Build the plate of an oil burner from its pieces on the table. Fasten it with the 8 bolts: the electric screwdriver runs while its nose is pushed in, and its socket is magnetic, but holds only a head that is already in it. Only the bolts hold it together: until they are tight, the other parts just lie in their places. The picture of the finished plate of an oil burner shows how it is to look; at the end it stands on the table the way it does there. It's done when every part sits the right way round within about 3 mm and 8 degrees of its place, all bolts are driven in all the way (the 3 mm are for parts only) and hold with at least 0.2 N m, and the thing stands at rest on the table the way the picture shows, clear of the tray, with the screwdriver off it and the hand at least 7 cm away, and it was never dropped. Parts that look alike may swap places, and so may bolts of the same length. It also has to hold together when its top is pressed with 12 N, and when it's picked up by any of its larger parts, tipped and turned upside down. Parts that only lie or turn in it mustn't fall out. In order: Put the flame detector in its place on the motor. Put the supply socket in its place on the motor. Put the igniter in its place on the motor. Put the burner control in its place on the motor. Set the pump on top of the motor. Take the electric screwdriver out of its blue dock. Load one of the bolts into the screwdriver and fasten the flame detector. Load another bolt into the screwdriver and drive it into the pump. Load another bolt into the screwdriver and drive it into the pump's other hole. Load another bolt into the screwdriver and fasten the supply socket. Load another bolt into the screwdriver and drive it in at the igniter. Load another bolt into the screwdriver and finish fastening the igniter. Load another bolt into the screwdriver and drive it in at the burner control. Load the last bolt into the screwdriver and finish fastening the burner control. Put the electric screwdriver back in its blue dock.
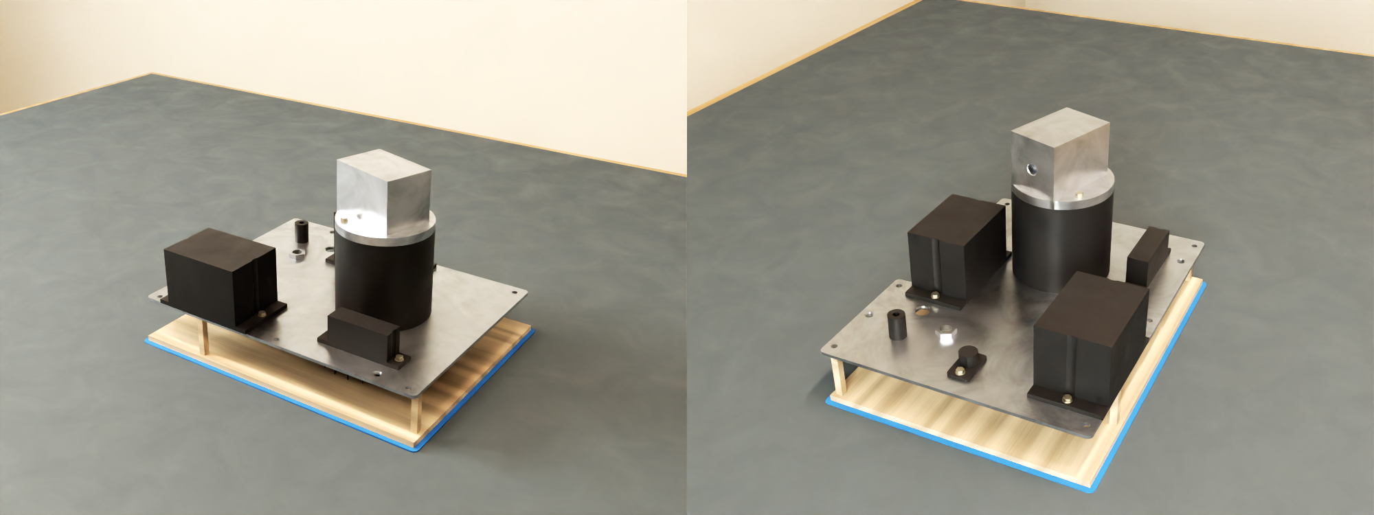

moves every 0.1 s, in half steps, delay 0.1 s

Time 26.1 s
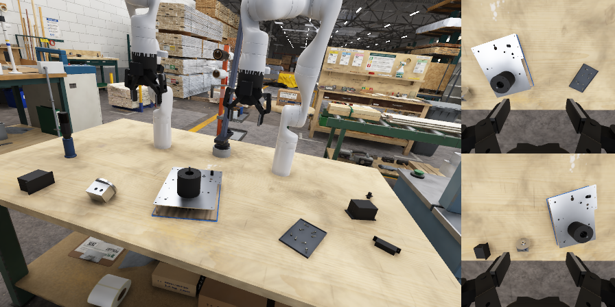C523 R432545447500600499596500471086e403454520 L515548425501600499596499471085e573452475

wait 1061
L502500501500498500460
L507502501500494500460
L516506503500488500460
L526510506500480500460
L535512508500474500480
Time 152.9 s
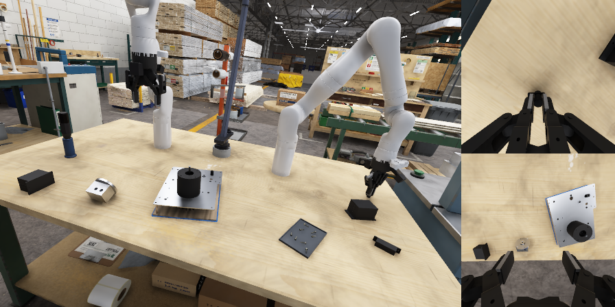C523 R432546446502600498595498468054e402454520 L663616456499600500410499456012e622467464

R516508487495522481500 L456448488504492511500
R517510485496526476500 L430454482506488518500
R517510485497528475500 L409462476510484523500
R517508485497528475500 L400468474511482524500
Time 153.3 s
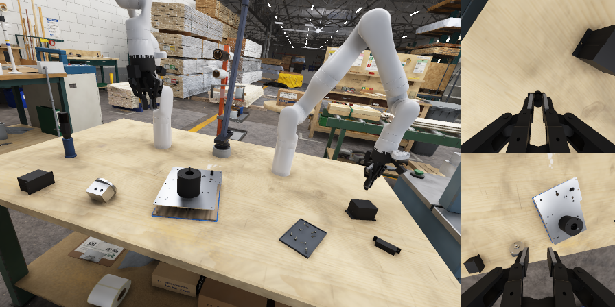C523 R436548444516599494586483452028e400454522 L651606452490599502414492449012e611463463

R518508484499526473500 L394474476513482526500
R517510483501526473500 L390476473513482526500
R518512484501526473500 L390476473514482527500
R518510487501526473500 L393474473514482527500
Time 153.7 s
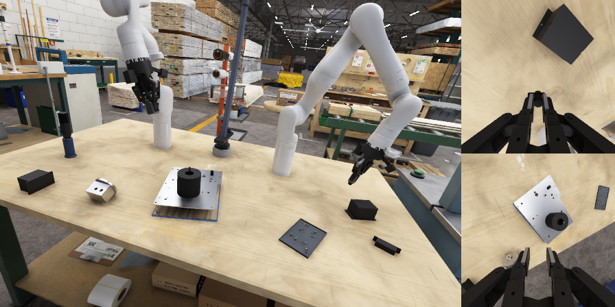C523 R440550440533594490570468436028e397454523 L629600447471595509424483437012e604462460

R517510485504526473500 L395474471514482527500
R518510484505526471500 L393472470514482527500
R520510485505524471500 L393474473517484527500
R518508484507524472500 L393474473518484525500
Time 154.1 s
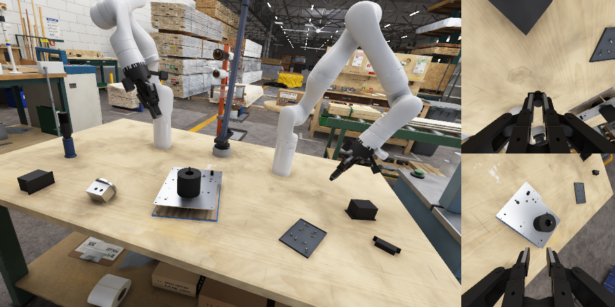C523 R444552437549586484548459423028e393456522 L606594441453587513437478425012e600462456

R517510485508524471500 L395474471518484525500
R517508485508522471500 L395472471518484525500
R520508485511520470500 L396472473518484525500
R520510485511520470500 L396472473520486524500
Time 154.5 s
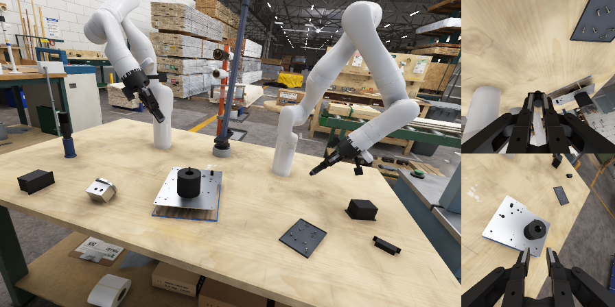C523 R448553433563575480525456414028e386459518 L583588435437575518450479416012e597464451

R518510484512520469500 L396472473521486525500
R517510485512518469500 L395474471521486525500
R517508485512518469500 L395476471521488525500
R517510485514518470500 L393474473522488523500
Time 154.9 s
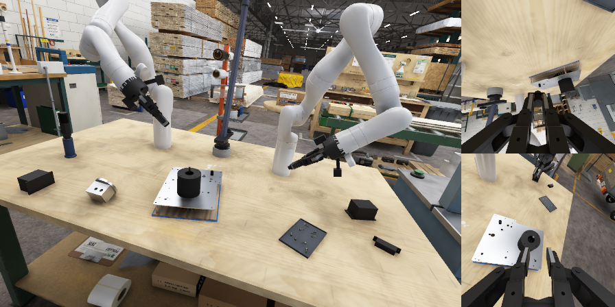C523 R452556430575562477503462408028e376465512 L560582429423560522462486409012e594468443

R517510485515516469500 L395472474522488523500
R517508485515514469500 L398472474522490523500
R517508485515514469500 L398472474524490522500
R517508485517512470500 L397472471524490522500
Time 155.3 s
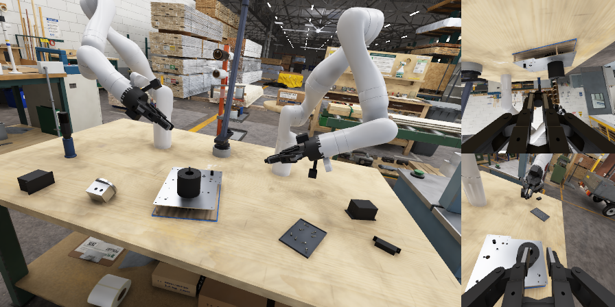C523 R455557426585546474484475405028e365474505 L537576424413543526470497405012e589473435

R516510487518510468500 L396472470524492522500
R517508485518510468500 L396474470525492523500
R517510485518510468500 L399474472525494523500
R517508485518508468500 L403474473524494522500
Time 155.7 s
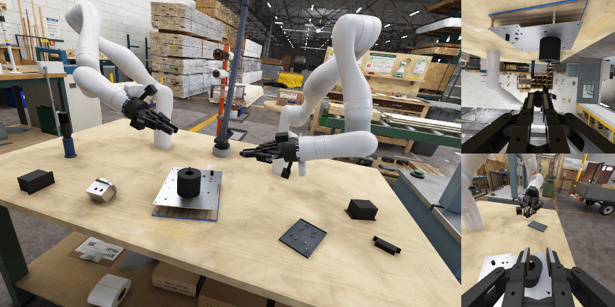C523 R459559423591530472473493404028e354488497 L515570418407524527474510404012e583480426

R517510485518506468500 L414476476522494518500
R521508484518504468500 L424480480519496515500e467530471
R524508483518504471500 L440484482516496513500
R525506482517502473500 L452488487512498510500
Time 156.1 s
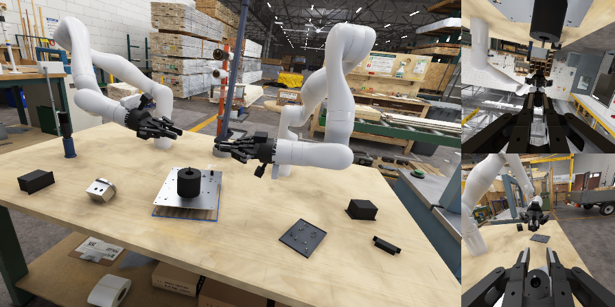C523 R463561419595512471470514406028e347504488 L497565413404508528474522406012e576486420

R531504484512502479500 L466492488508498509500
R535504485507502488500e508538465 L477496494505498507500
R536500490503500493500 L490498497503498503500
R525500492
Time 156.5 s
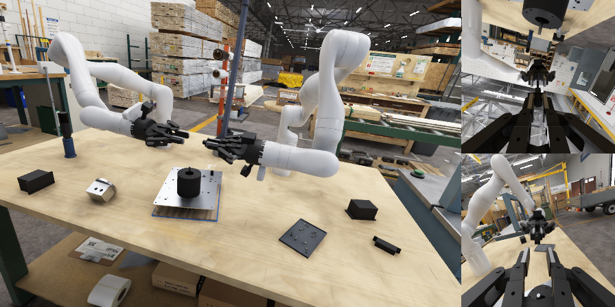C523 R471562416596501471472525407028e348513481 L490563411404501527474526407012e574489417

R512502494 L498500499
R506500499
hold
hold
